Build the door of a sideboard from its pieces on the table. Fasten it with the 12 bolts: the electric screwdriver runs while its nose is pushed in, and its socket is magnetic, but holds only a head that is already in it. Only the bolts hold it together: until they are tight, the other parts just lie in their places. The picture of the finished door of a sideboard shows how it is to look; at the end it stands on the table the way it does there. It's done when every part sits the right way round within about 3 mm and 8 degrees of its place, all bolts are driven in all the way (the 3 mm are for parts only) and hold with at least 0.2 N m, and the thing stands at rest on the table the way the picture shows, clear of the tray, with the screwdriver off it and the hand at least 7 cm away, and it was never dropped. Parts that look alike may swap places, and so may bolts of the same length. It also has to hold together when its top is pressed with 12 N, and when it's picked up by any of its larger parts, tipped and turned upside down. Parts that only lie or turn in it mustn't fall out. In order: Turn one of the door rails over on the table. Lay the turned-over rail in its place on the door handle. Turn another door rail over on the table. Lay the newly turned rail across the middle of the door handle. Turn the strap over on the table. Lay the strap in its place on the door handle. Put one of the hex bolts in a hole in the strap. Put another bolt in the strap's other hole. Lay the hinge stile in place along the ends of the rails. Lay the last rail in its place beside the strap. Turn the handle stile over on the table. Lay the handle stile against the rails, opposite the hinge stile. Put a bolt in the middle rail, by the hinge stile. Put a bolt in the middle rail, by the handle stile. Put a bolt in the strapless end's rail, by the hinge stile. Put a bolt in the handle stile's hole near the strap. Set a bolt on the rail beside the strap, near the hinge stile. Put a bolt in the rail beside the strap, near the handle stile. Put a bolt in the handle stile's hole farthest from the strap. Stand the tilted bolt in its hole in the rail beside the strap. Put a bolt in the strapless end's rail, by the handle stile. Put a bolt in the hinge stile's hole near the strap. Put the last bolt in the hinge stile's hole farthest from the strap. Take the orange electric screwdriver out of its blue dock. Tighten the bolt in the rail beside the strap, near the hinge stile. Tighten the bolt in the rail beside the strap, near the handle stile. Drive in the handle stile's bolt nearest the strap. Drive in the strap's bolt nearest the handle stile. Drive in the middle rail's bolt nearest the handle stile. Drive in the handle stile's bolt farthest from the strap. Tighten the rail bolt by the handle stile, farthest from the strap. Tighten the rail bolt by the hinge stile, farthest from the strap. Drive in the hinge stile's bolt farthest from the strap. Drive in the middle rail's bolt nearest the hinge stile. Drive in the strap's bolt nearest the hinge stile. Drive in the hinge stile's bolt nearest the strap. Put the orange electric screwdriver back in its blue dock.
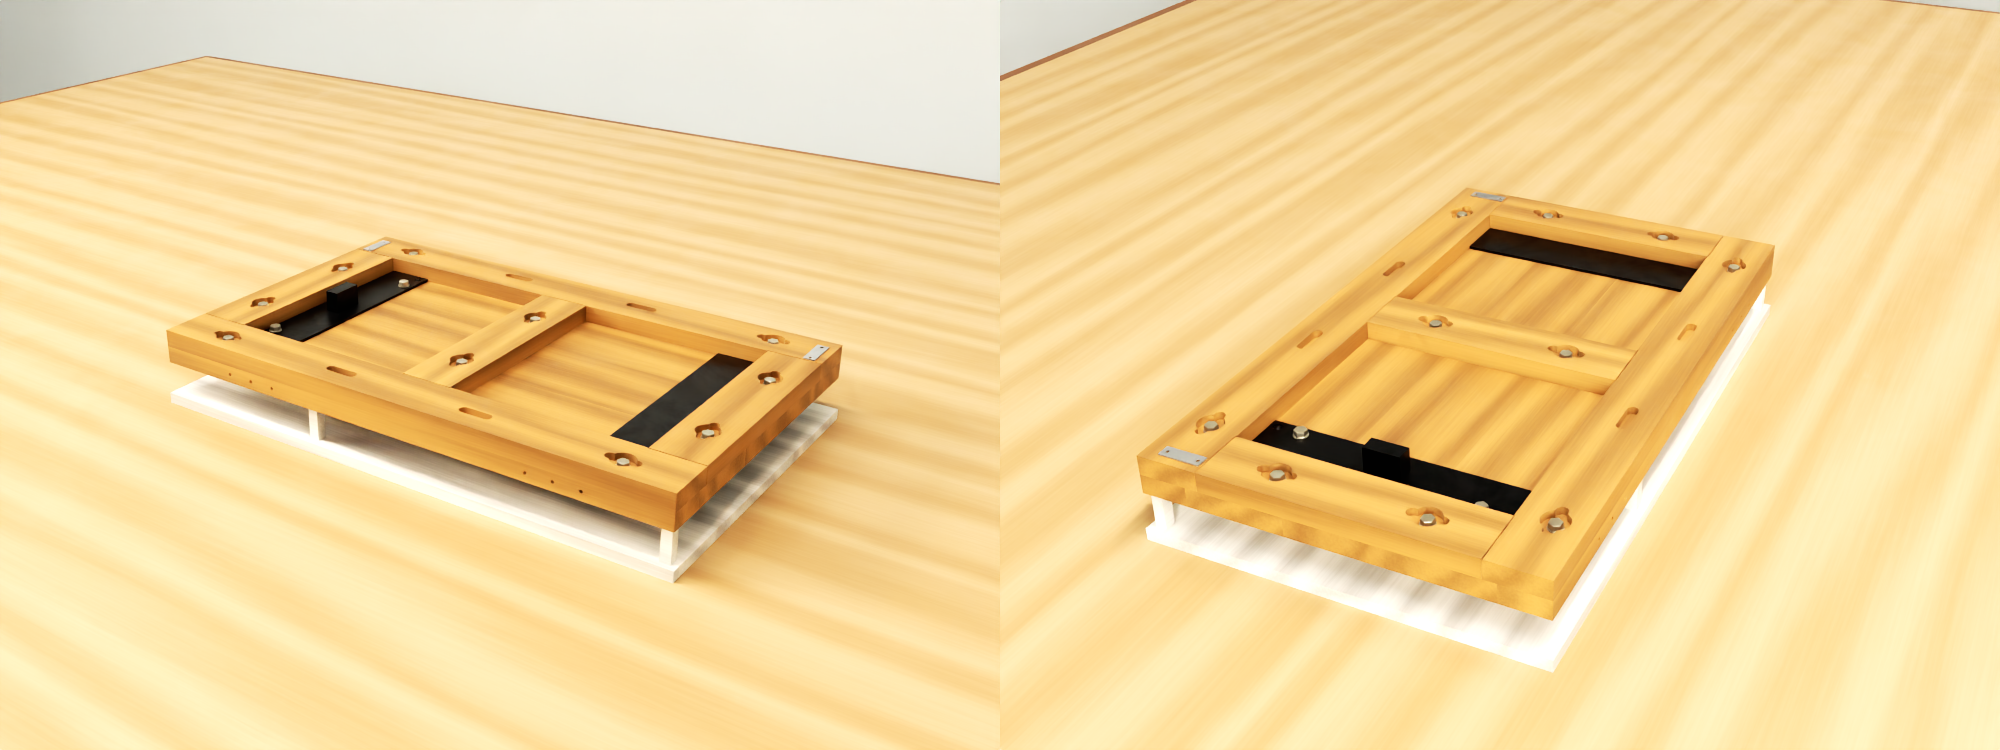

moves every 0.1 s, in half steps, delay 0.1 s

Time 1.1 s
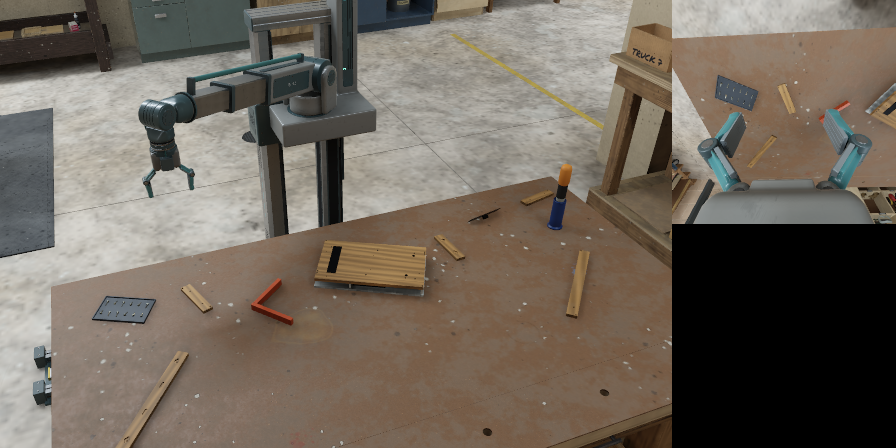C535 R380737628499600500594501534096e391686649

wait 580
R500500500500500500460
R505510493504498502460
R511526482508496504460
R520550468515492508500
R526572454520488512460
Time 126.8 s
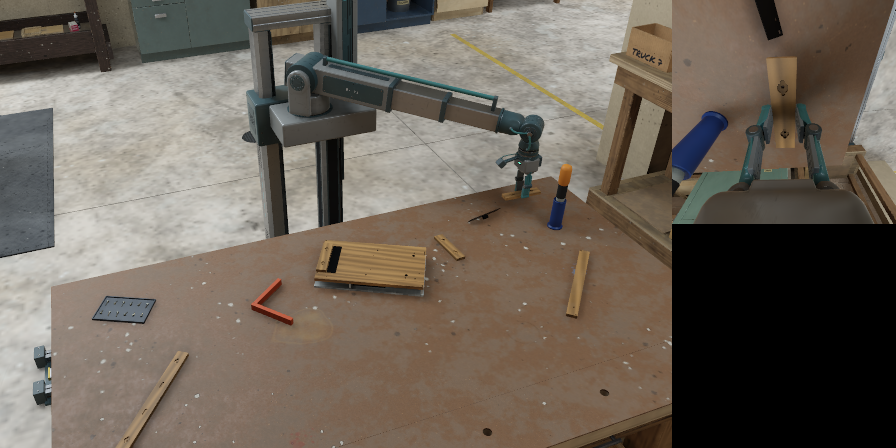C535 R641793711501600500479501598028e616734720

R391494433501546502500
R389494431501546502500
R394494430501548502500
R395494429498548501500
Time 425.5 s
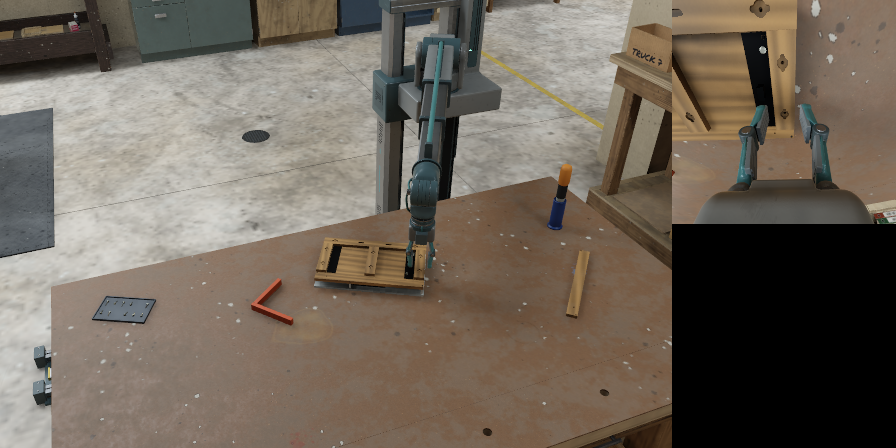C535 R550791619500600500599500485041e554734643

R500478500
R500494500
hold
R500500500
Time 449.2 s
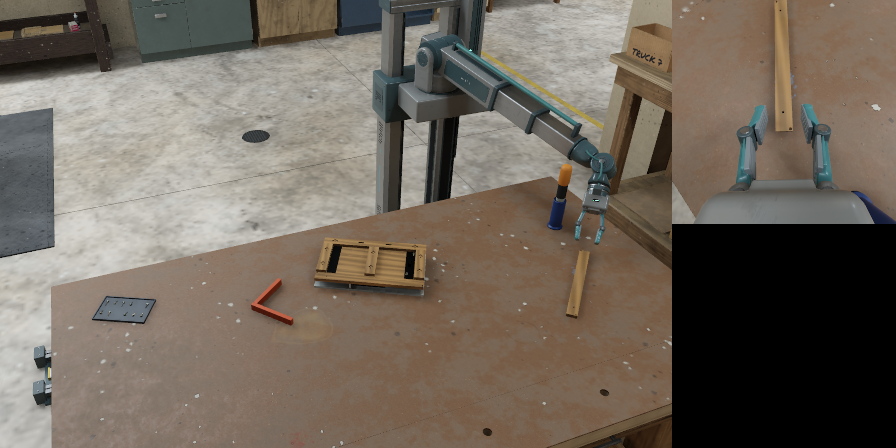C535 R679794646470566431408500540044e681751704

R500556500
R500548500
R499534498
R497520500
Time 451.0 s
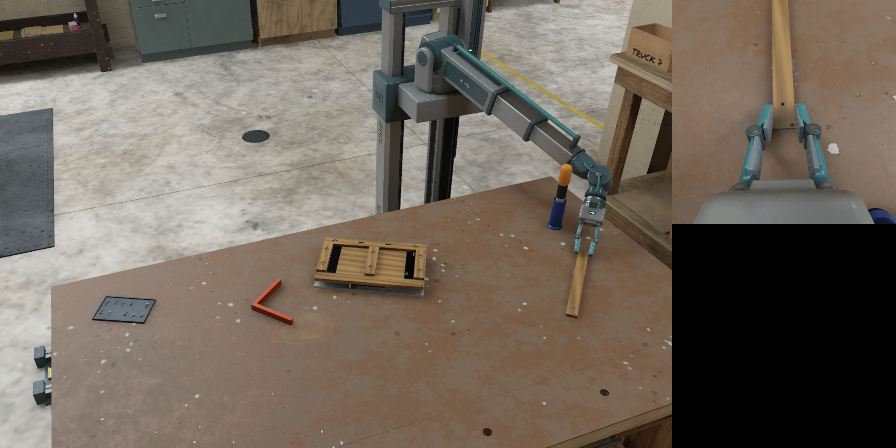C535 R678804646470566431408500540028e681761704

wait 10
R498484501
R497460503
R497432503
R498412501502500499500
R499404496510500497500
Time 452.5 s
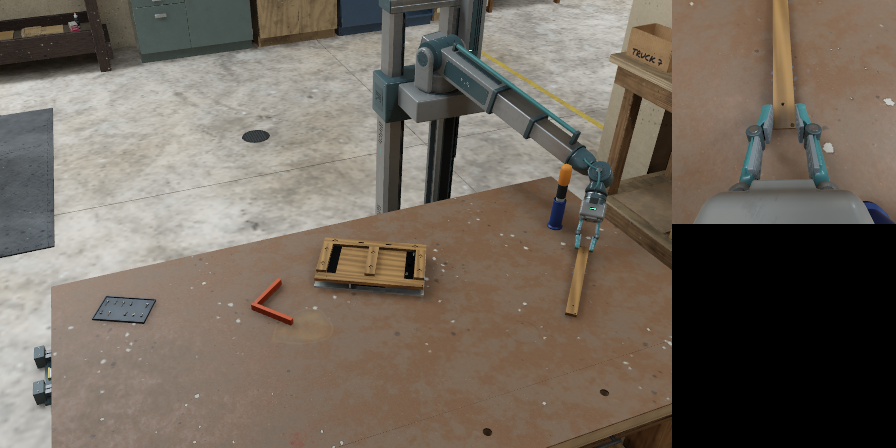C535 R678799646470567432408500540028e680756704

R497404490521502490500
R497406481528508487500
R504406473533516483500
R513406468533522483500
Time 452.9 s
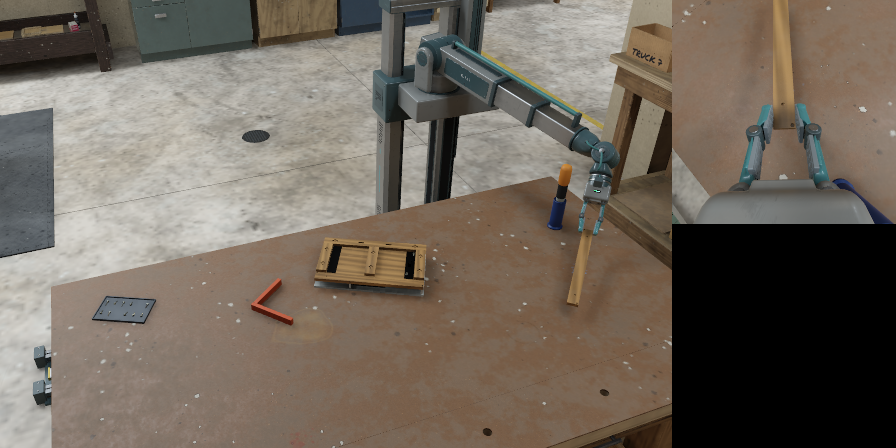C535 R677783645472574439409500541028e679738700

R517406467531528481500
R520410468530530480500
R521414466530532480500
R521416466527532480500
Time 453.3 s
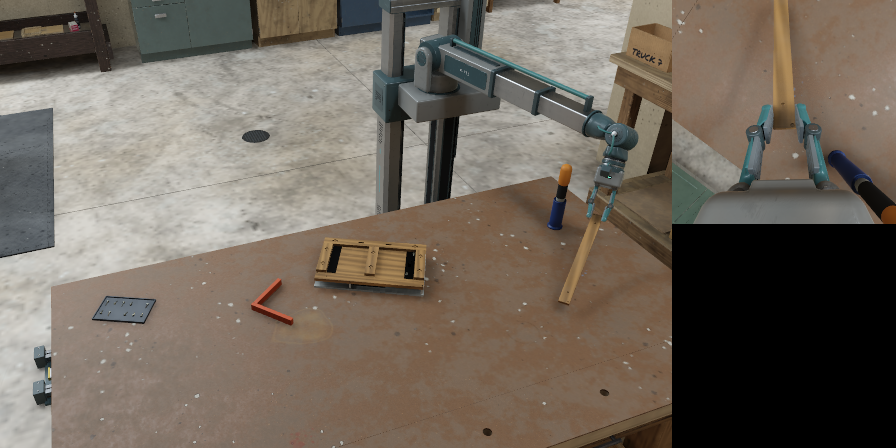C535 R680767639474587458416501554028e681718684

R520416465526532478500
R516418466525532476500
R511424467525532474500
R507428465523532475500
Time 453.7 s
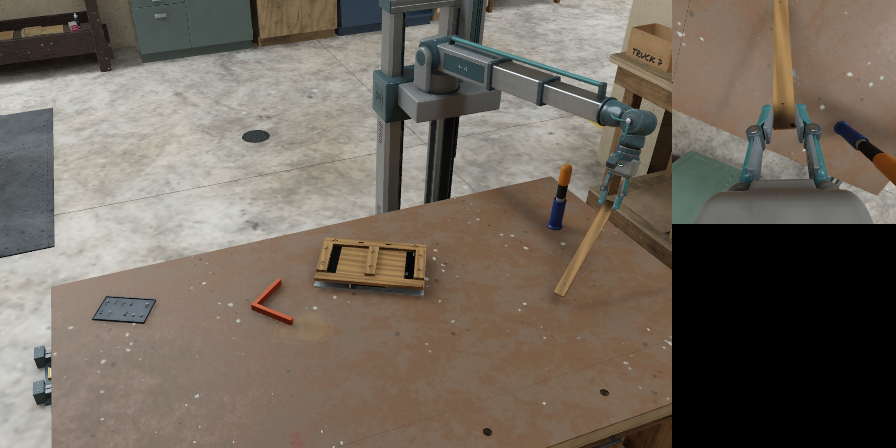C535 R683753634479595477428501569028e682702668

R507434468522532473500
R504434468521532472500
R503438469519532470500
R498442467518532469500
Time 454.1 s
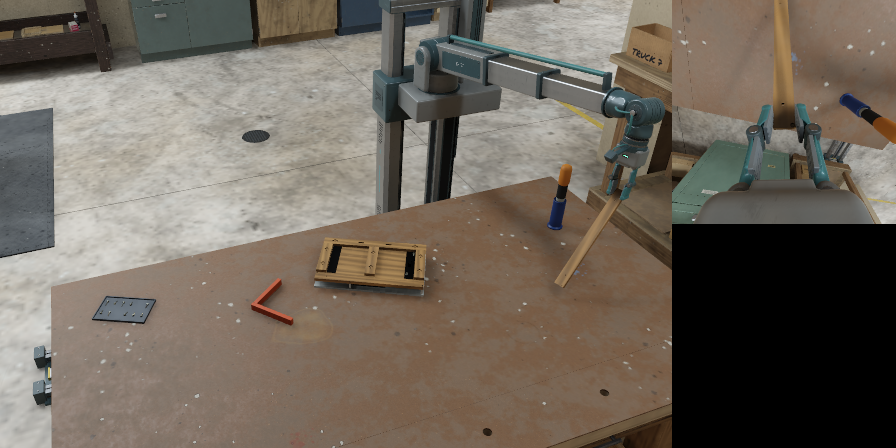C535 R684741628492599493442501582028e677689654

R498446467515532469500
R497448469515532469500
R494448471514530467500
R491452477514526464500
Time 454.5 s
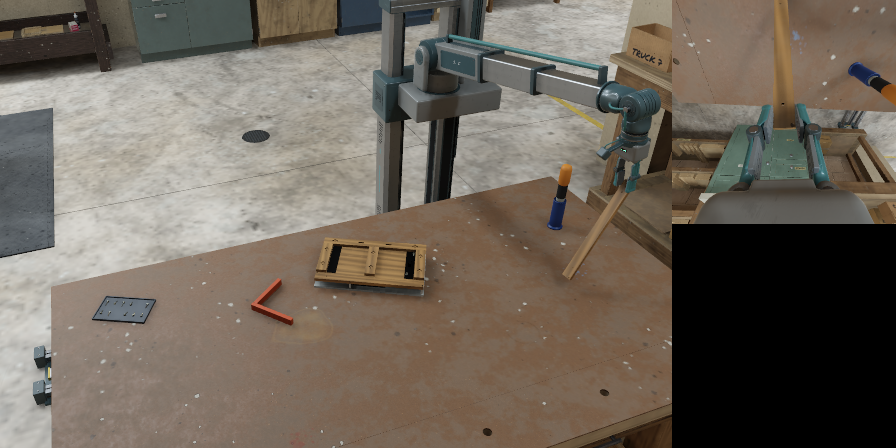C535 R684731622512599504461501592028e666679641

R487456482513518460500
R484462487513512457500
R482466491512506456500
R481478493512502456500
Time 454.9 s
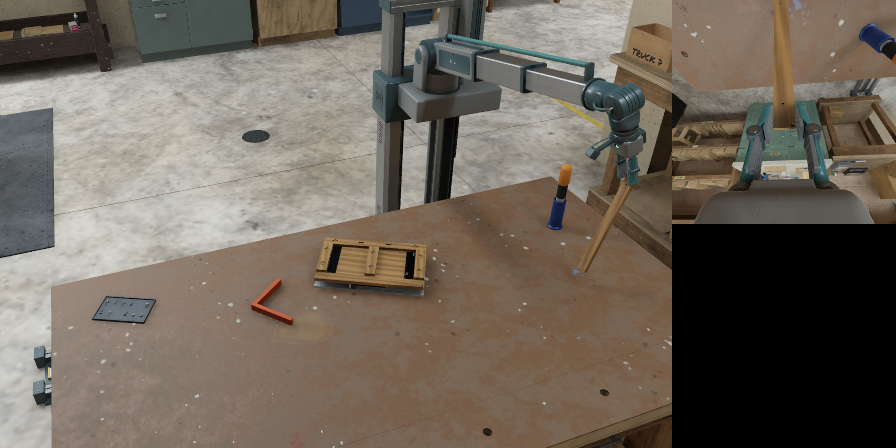C535 R682724619532594509471501596028e656676637

R482494494514500454500
R482514494514498454500
R480532496514500454500
R482546494512500453500
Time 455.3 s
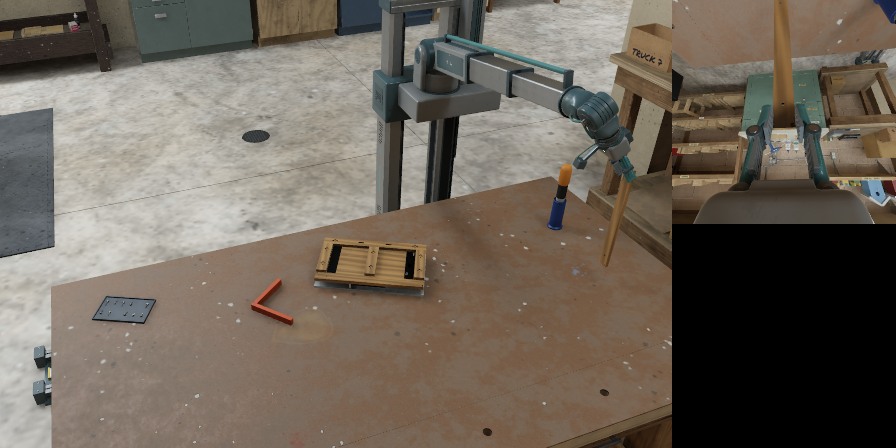C535 R679722618556581516472501596028e641681633

R483558496512500453500
R485568495512500456500
R485574495512500461500
R470566489506500482500
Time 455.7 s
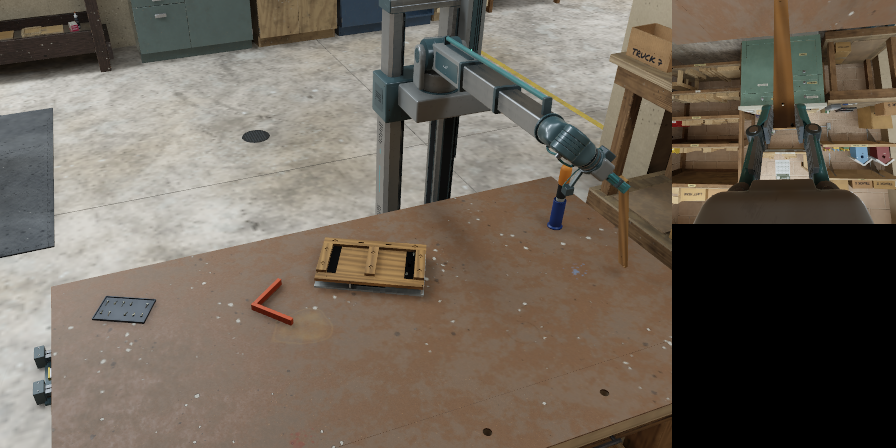C535 R676731617576562522472501596028e628699629

R447552484496500508500
R428540480490500532500
R419540479488500542500
R418546478488500547500
